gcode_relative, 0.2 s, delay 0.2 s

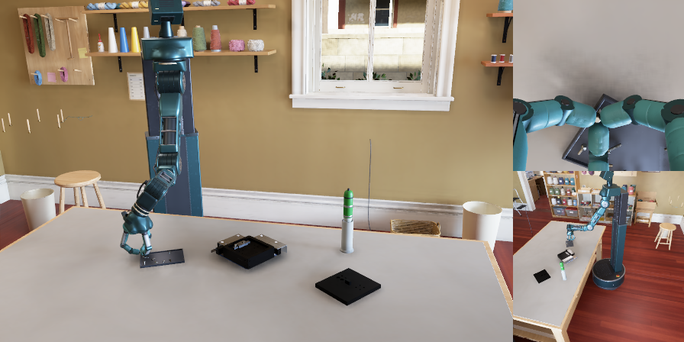R 506 -183 773, -1 0 -100, 4 100 0, 6, tips 0 -12 136, 10 6 136, -10 6 136. Base. Camera 2071 -161 1548, -92 24 -30, 26 97 -3

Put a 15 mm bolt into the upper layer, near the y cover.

G91 G1 X0.0 Y0.0 Z0.0 A0.0 B0.0 C0.0 S0.0
M100 (thumb) 0.0 3.4 0.0
M100 (index) -2.6 -1.9 0.0
M100 (middle) 2.0 -1.2 0.0
